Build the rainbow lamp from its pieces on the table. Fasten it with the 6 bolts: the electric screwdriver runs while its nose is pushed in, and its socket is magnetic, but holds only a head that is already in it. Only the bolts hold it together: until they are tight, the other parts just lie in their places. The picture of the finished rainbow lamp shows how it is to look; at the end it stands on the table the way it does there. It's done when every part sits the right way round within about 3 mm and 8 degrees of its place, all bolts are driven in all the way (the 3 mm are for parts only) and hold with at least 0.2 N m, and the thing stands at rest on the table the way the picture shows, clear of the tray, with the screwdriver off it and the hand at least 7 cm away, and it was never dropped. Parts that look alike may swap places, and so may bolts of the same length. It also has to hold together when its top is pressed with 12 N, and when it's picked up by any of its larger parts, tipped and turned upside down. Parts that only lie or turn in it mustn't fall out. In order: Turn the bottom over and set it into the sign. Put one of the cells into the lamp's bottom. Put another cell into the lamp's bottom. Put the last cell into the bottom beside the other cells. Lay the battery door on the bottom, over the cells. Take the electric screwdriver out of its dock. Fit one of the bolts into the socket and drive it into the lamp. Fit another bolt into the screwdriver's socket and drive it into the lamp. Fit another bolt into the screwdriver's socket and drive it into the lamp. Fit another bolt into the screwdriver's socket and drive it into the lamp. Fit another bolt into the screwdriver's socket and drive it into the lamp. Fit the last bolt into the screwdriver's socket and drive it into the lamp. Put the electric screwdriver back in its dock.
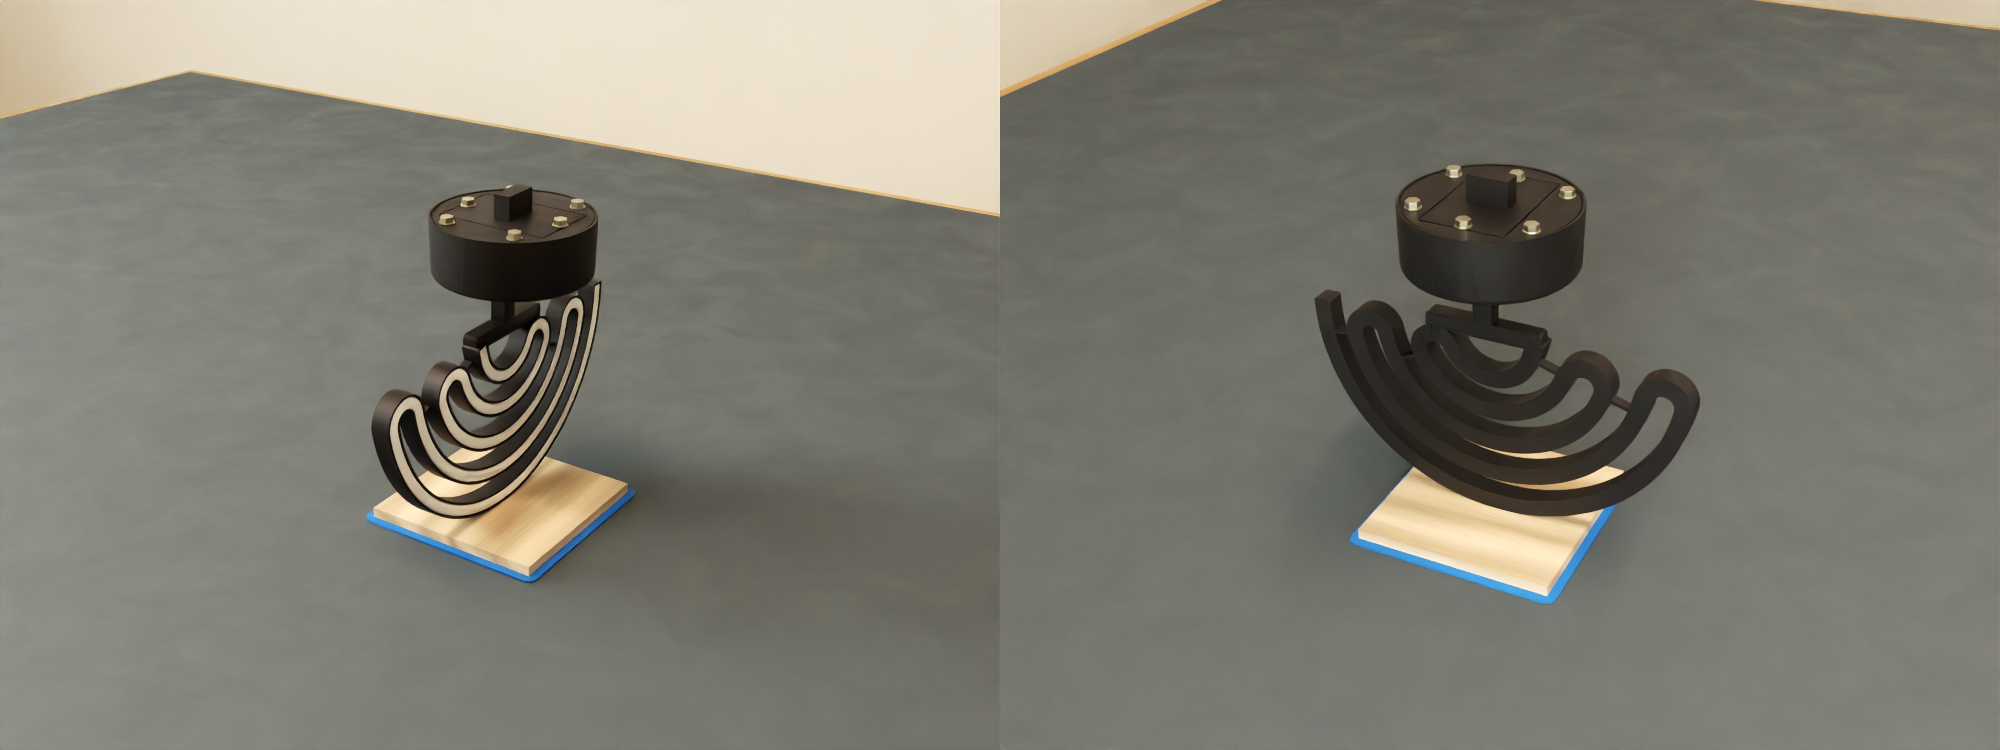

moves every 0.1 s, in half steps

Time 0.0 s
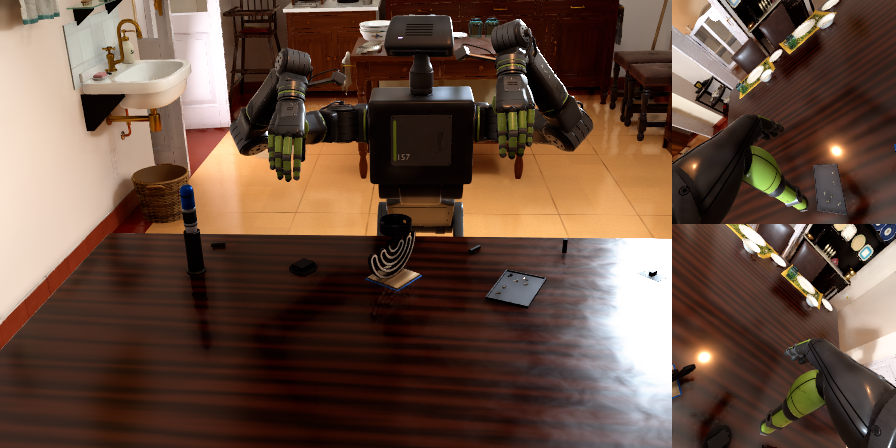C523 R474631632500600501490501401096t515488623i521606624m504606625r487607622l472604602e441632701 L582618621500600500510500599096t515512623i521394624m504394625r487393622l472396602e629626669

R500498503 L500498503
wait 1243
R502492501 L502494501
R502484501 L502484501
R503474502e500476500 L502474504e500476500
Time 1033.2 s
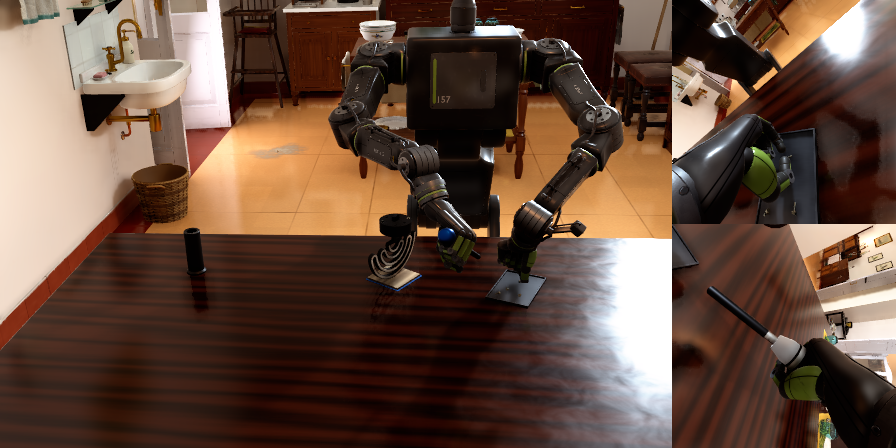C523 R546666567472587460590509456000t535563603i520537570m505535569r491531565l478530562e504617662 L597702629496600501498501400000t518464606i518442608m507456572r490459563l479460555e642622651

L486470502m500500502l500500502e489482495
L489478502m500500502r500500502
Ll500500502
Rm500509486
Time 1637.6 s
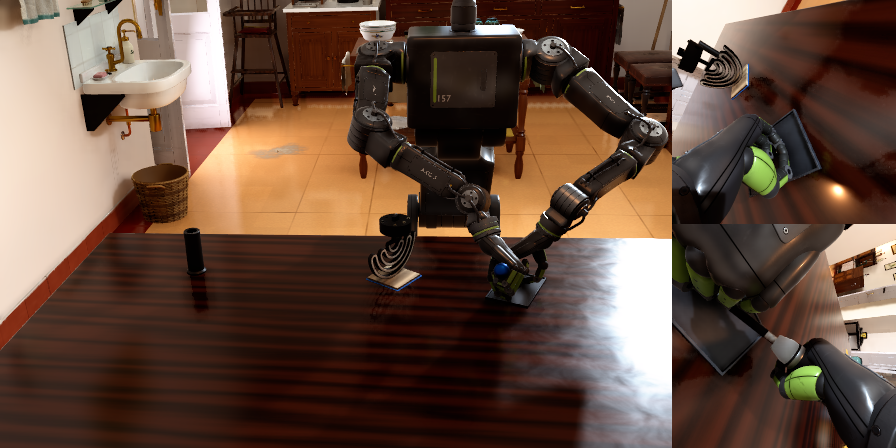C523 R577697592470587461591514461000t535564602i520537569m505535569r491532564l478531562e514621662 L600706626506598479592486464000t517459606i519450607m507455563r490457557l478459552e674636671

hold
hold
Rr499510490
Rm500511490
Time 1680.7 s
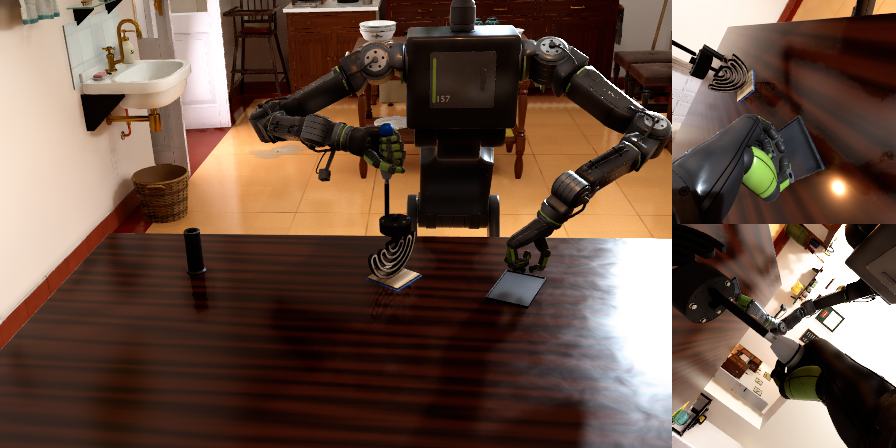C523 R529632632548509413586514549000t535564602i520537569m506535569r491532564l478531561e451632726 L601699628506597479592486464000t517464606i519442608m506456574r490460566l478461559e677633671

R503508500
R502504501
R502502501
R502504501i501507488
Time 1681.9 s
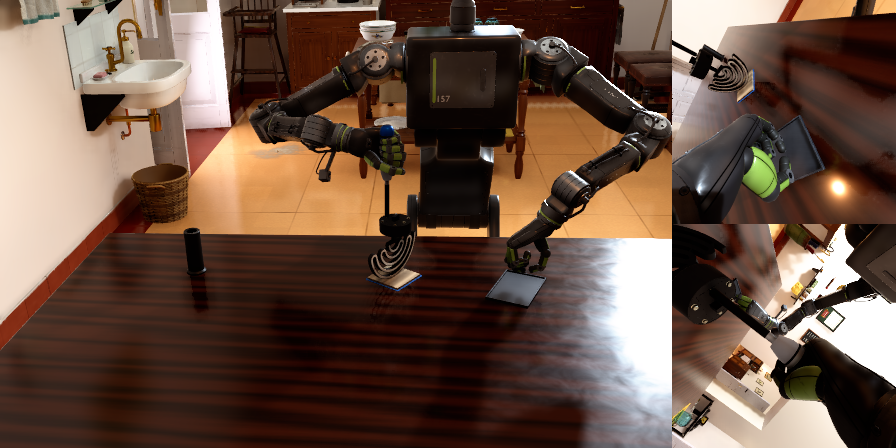C523 R530633631548511413586513549000t535564602i520537569m506535569r491531564l478531561e451632725 L601699628506597479592486464000t517464606i519442608m506456574r490460566l478461559e677633671

hold
hold
R502506501r499510491
Rl501509487
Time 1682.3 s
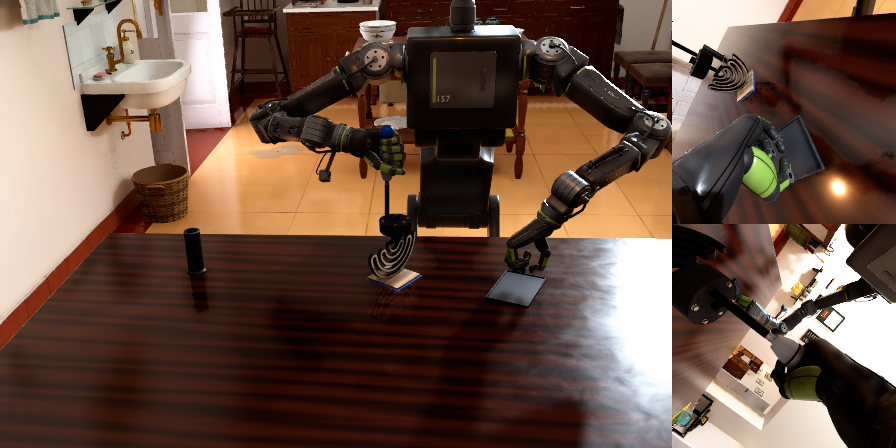C523 R530633631548511413586513549000t535564602i520537568m506535569r491531564l478531561e451632725 L601699628506597479592486464000t517464606i519442608m506456574r490460566l478461559e677633671

hold
hold
hold
hold
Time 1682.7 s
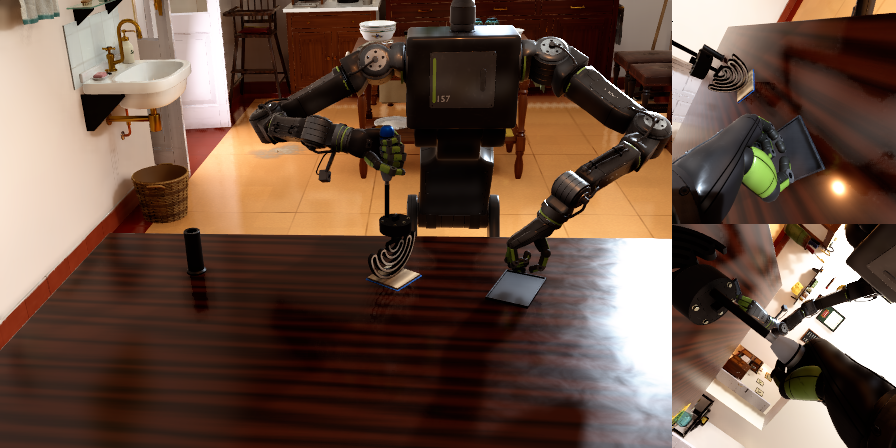C523 R530633631548511413586513549000t535564602i520537569m506535569r491531564l478531561e451632725 L601699628506597479592486464000t517464606i519442608m506456574r490460566l478461559e677633671

hold
hold
hold
hold
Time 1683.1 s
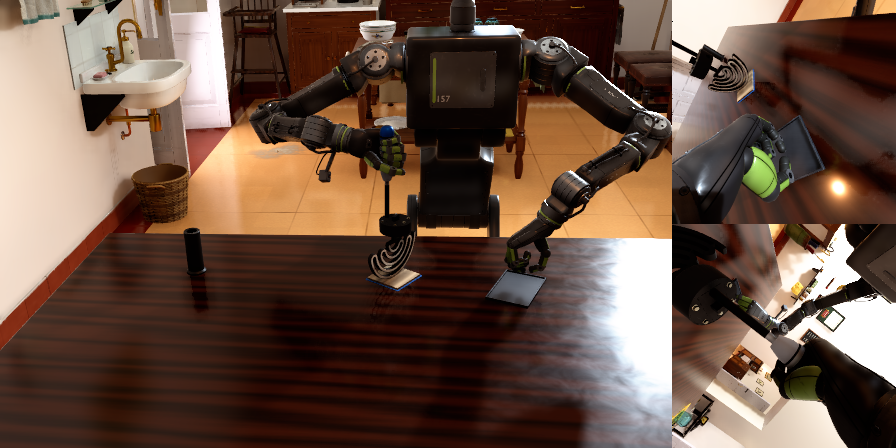C523 R530633631548511413586513549000t535564602i520537569m506535569r491531564l478531561e451632725 L601699628506597479592486464000t517464606i519442608m506456574r490460566l478461559e677633671

R502506504m500512491
hold
R502504501
hold
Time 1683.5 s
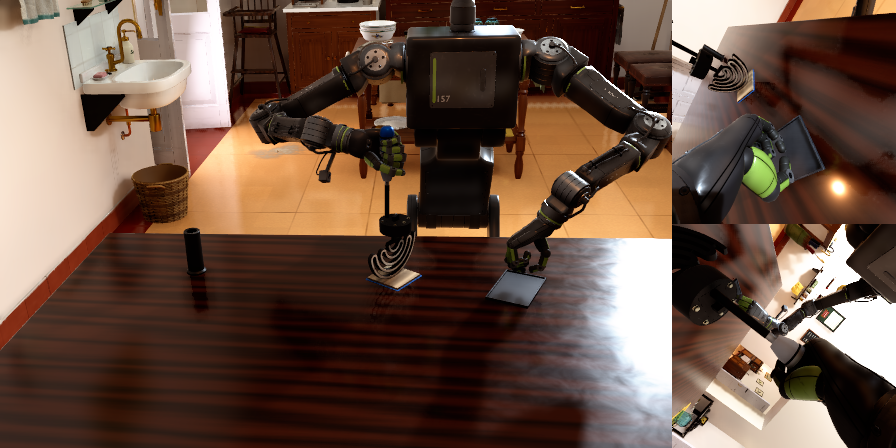C523 R530633631548511413586513549000t535564602i520537569m506535569r491531564l478531561e451632726 L601699628506597479592486464000t517464606i519442608m506456574r490460566l478461559e677633671

hold
Rr500510491l500509487
hold
hold
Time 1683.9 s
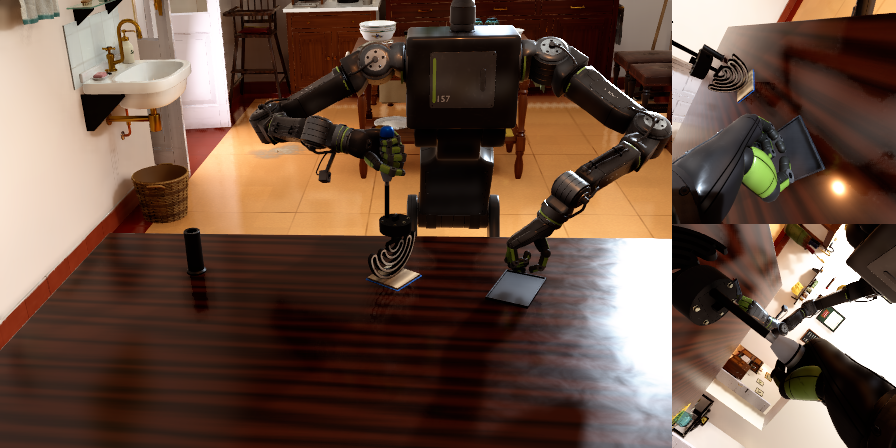C523 R530633631548511413586513549000t535564602i520537569m506535569r491532564l478531561e451632726 L601699628506597479592486464000t517464606i519442608m506456574r490460566l478461559e677633671

Rm499511491r499510491
hold
R500506503
R500504503
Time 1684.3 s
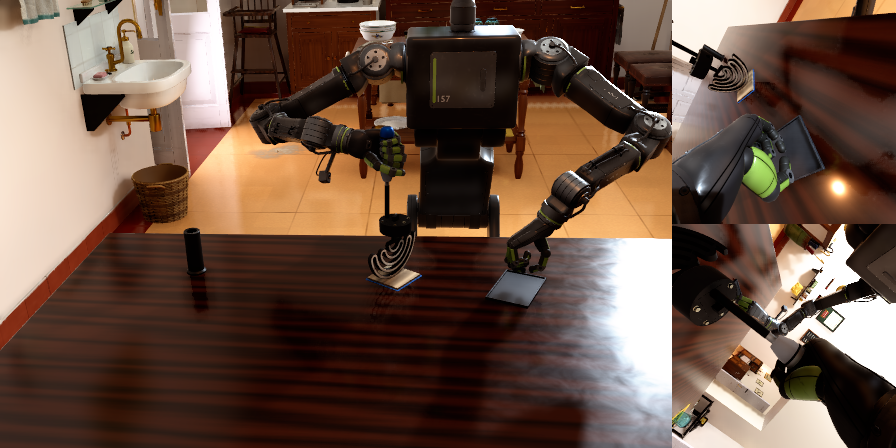C523 R530634631548511413586513549000t535564602i520537569m505535569r491532564l478531562e451633726 L601699628506597479592486464000t517464606i519442608m506456574r490460566l478461559e677633671

hold
hold
hold
hold
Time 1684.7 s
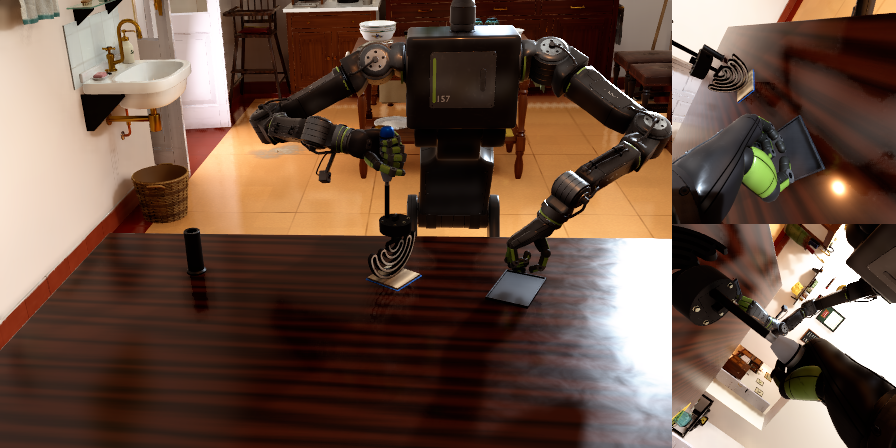C523 R530633631548511413586513549000t535564602i520537569m505535569r491532564l478531562e451632726 L601699628506597479592486464000t517464606i519442608m506456574r490460566l478461559e677633671

Rm500511490
Rl500508486e657702488
hold
hold
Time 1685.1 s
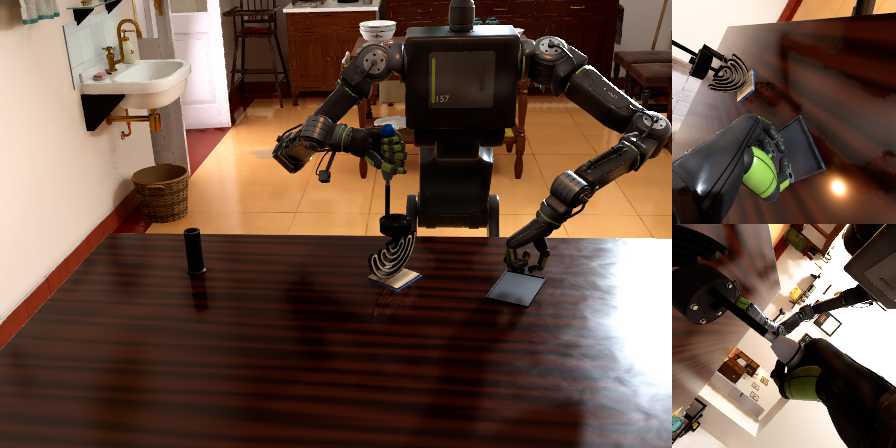C523 R530633632550509414585514551000t535563603i520537569m505535569r491532564l478530561e465652724 L601699628507597479592486464000t517464606i519442608m506456574r490460566l478461559e677632671

hold
R500500503
R502498501500502500500
R504500501502502504500r498510490
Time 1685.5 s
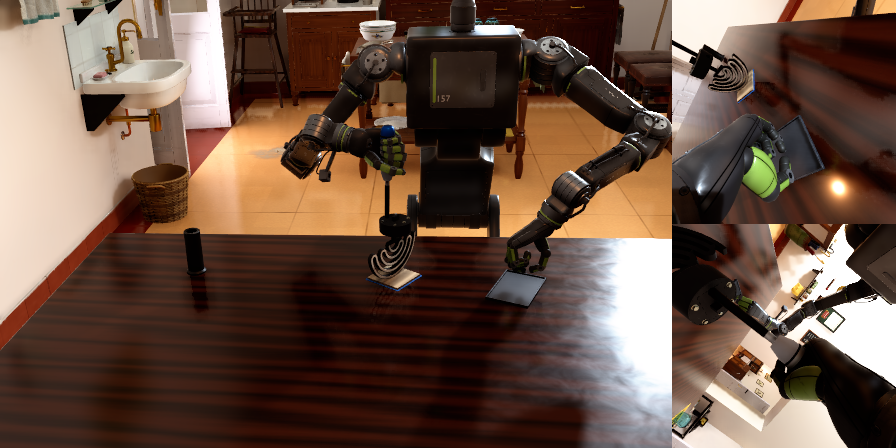C523 R530633631548511413586514549000t535563603i520537569m505535569r491532564l478531561e470657723 L601699628506597479592486464000t517464606i519442608m506456574r490460566l478461559e677632671

R517504497504500512500
R527508492508500520500
R532512488511500527500
R534514490512500528500r499510491
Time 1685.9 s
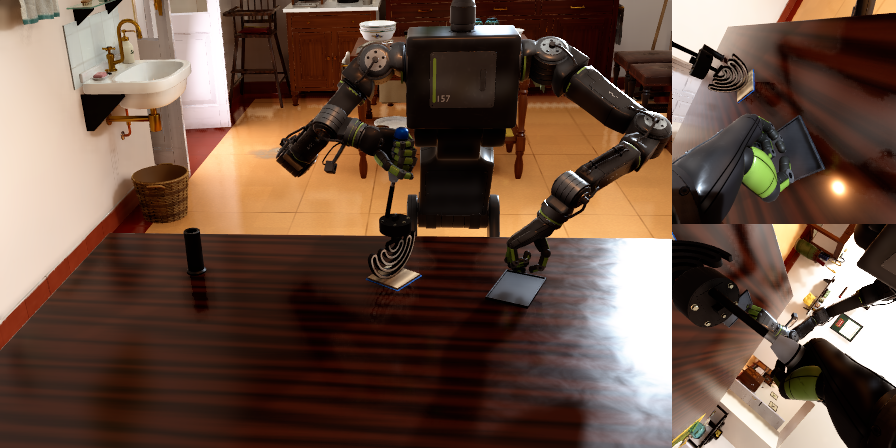C523 R536636629545525415582525551000t535563603i520537569m505535569r490531564l478531561e468652716 L601699628506597479592486464000t517464606i519442608m506456574r490460566l478461559e677632671

R532516488512500528500l501509487
R531518490511500527500
R528520491511500527500
R528520491512500525500
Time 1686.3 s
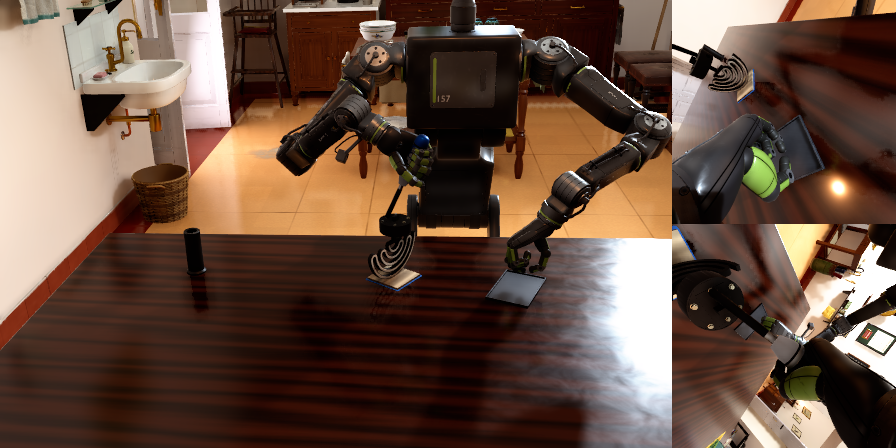C523 R542641626538542418576537554000t535563603i520537569m505535569r491531564l478531561e469647704 L601699628506597479592486464000t517464606i519442608m506456574r490460566l478461559e677632671

R522512493508500520500
R514498498504500512500
R510482500502502504500
R509476501
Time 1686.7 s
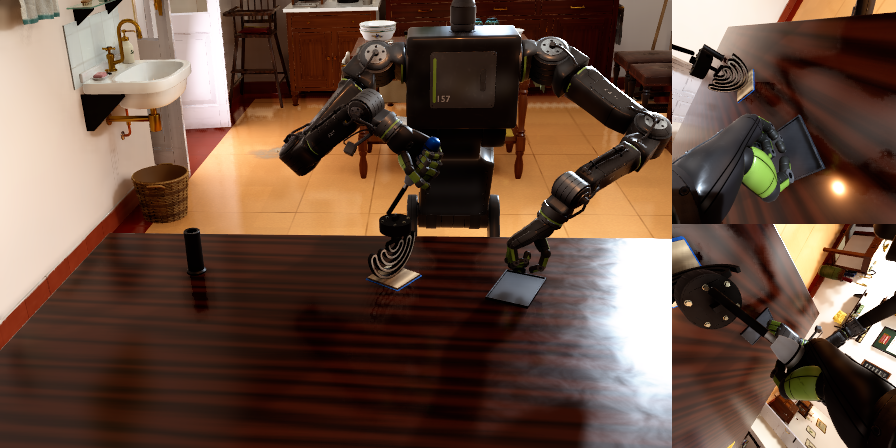C523 R545641625533548419573541555000t535563603i520537569m505535569r491531564l478531561e472644696 L601699628506597479592486464000t517464606i519442608m506456574r490460566l478461559e677632671

R506480502
Rm500512491
hold
hold
hold
Rr500510491
hold
hold
Rr499510491
hold
Rm500511491
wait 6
Rr498510491
hold
hold
Ri500507487
hold
hold
Rr499510491
hold
Rm499511490
hold
hold
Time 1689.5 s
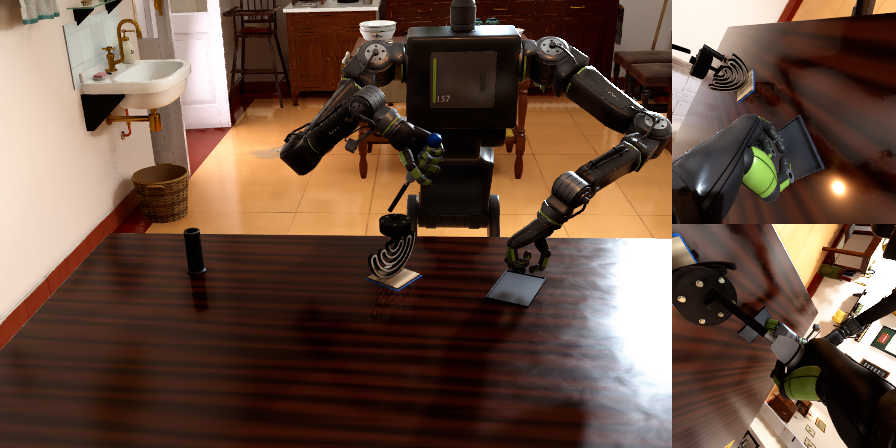C523 R546639625534548419573541555000t535563603i520537568m506535569r491532564l478531561e472644695 L601699628506597479592486464000t517464606i519442608m506456574r490460566l478461559e677632671

hold
hold
hold
hold
Rm500511491
Ri501507488
hold
hold
Rl500508487
hold
hold
hold
hold
Rr500510491
hold
hold
hold
hold
hold
Rr499510491l501509487
hold
hold
hold
hold
Rr498510491
hold
hold
hold
hold
hold
hold
hold
hold
hold
hold
hold
Rr499510490
hold
hold
hold
Rl500508487
hold
hold
hold
hold
hold
hold
hold
Rr500510491
Ri500507487
hold
Rr499510491l501509487
hold
hold
hold
hold
hold
Rm500511491
hold
hold
hold
Rr498510491
hold
hold
Ri501507488
hold
Rr499510491
hold
hold
Rl500509487
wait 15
Ri500507488
hold
Rr500510491
hold
hold
Rr499510491
hold
hold
hold
hold
hold
hold
hold
hold
hold
Rr498510491
hold
hold
hold
hold
Rr499510491
hold
Ri501507487
hold
hold
hold
Rm499511491
hold
hold
hold
hold
hold
hold
Ri501507488
hold
hold
Rr500510491
Rm500511490
hold
hold
hold
hold
Ri500507488r499510491
hold
hold
hold
Rr498510491
hold
Rm500511491
hold
hold
hold
hold
hold
hold
Rr499510490
hold
hold
hold
hold
hold
hold
hold
hold
Ri501507488
Rr500510491
hold
hold
Rr499510491
hold
hold
hold
hold
hold
hold
hold
hold
Rr498510491
hold
hold
hold
hold
hold
Rr499510491
hold
hold
hold
hold
hold
hold
hold
hold
hold
hold
hold
hold
hold
hold
Ri500507487
Rr500510491
hold
hold
hold
hold
hold
Rr499510491
hold
hold
hold
hold
R497488500500502500500r498510490
R492478497497508500500m499511491
R477472494496516502500
R459472493495524504500i501507488
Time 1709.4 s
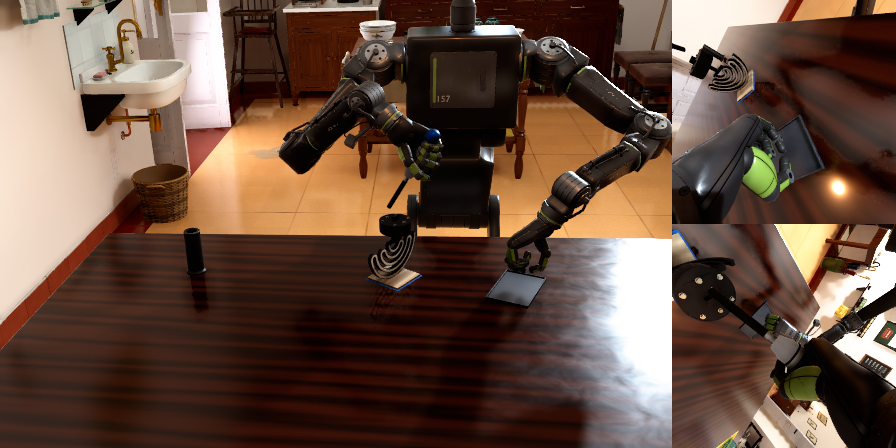C523 R543636624528546416576542549000t535563603i520537568m505535569r491531564l478531561e471642695 L601699628506597479592486464000t517464606i519442608m506456574r490460566l478461559e677632671

R436472494492532504500r499510491
R422474497491540503500
R412476497491544503500
R408480499489544505500
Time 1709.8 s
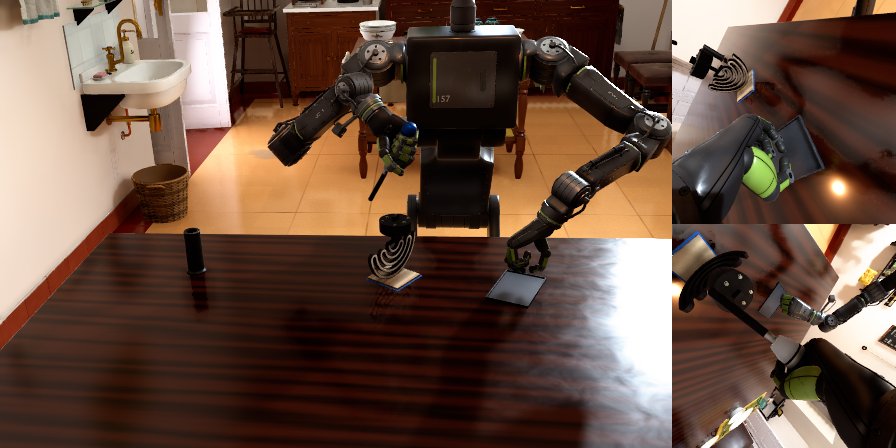C523 R526630622502540409585547522000t535563603i520537569m505535569r491531564l478531561e464639702 L601699628506597479592486464000t517464606i519442608m506456574r490460566l478461559e677632671

R408482502489542505500e471494545
R406484505489544505500
R405486507489544505500
R405486510489544505500
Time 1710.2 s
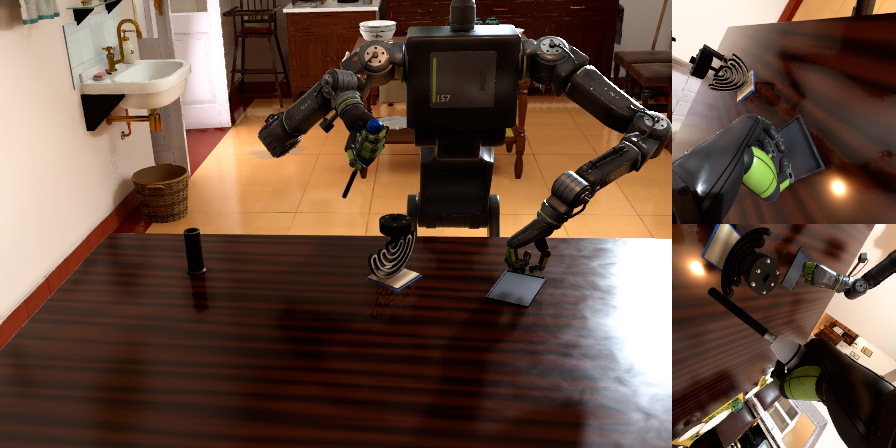C523 R503627622470532410586550490000t535563603i520537569m505535569r491531564l478531561e457637713 L601699628506597479592486464000t517464606i519442608m506456574r490460566l478461559e677632671

R406486513489544505500m500511491e483496539
R408488514489544505500
R406490515489544505500
R409490519489544505500
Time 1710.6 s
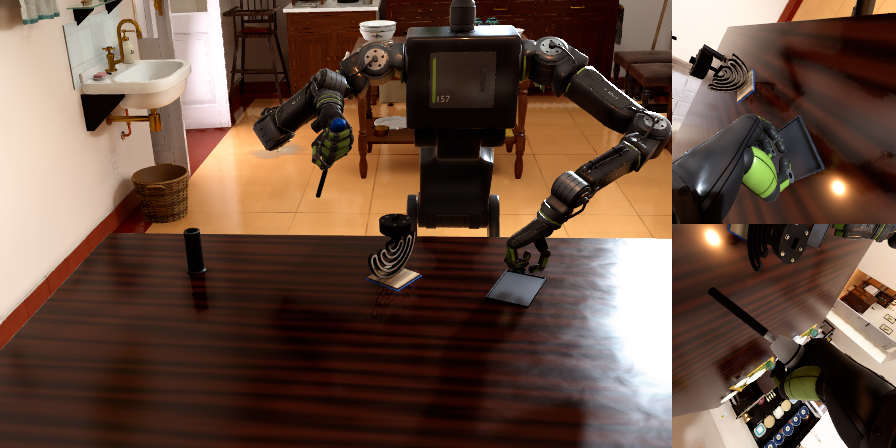C523 R481625625441523422575551458000t535563603i520537568m505535569r491531564l478531561e453636722 L601699628506597479592486464000t517464606i519442608m506456574r490460566l478461559e677633671

R410490525489546505500e498504528
R411490526489546505500
R412492529491546503500
R411494530491548503500
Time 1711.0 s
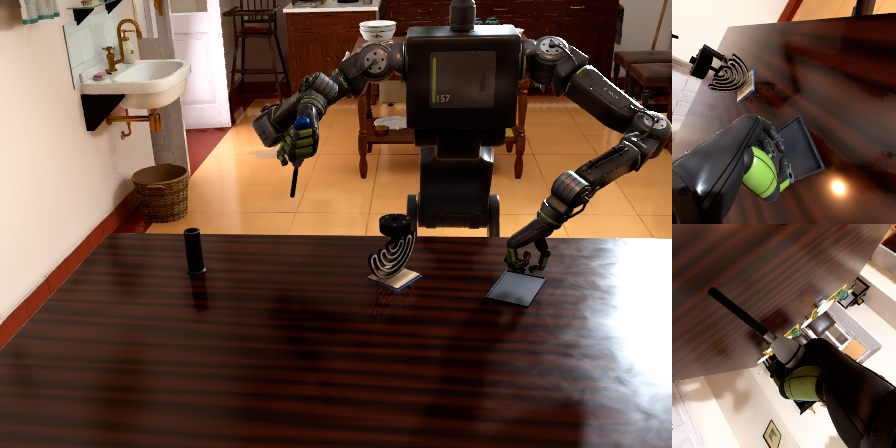C523 R459623631418515445554548431000t535563603i520537568m505535569r491531564l478531561e453636729 L601699628506597479592486464000t517464606i519442608m506456574r490460566l478461559e677632671

R411494533489548505500
R412496539489548505500e508518510
R413498542488550504500i500507488
R413502542488552504500r500510491
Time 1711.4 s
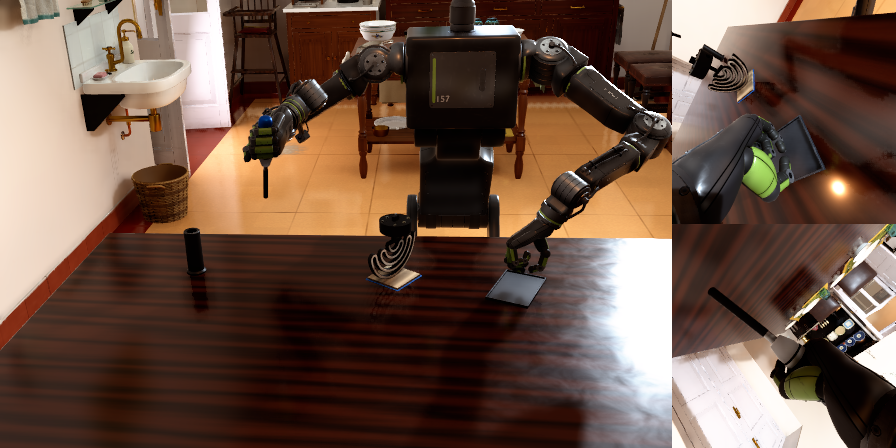C523 R438622640403508478524542412000t535563603i520537568m505535569r491531564l478531561e454639732 L601699628506597479592486464000t517464606i519442608m506456574r490460566l478461559e677633671

R414502543488552504500m500511491
R415504545488552504500
R418506548487554505500
R422508548487554505500r499510491
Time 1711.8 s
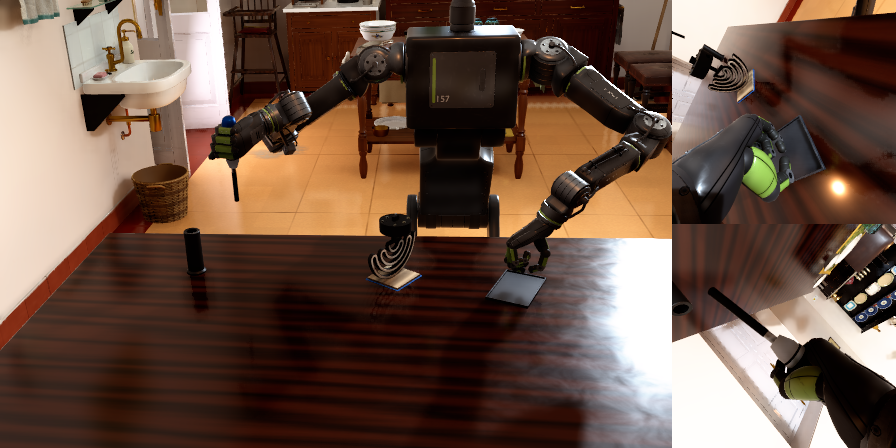C523 R419623652401504516486532406000t535564603i520537568m505535569r491532564l478531561e455641732 L601699628506597479592486464000t517464606i519442608m506456574r490460566l478461559e677632671

R428514547487554505500
R434518546488556504500
R439524545486554502500
R446530543485552504500
